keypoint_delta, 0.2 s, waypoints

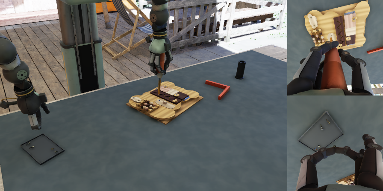R -386 567 773, 7 99 13, -25 -11 96, 0, tips 0 -8 128, 23 78 145, 0 6 130, -23 78 145. L 77 462 1039, 7 100 3, 85 -8 52, 27, tips 0 15 144, 23 0 146, 0 -30 147, -23 -1 146. Base. Camera 644, 0 50 87, 100 0 0

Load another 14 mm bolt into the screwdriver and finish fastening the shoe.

R500499494509499506521497507t500504498i500500500m500496499r500500500 L485477489478504486503498501t500483492i500499500m500528491r500500500 B500500500
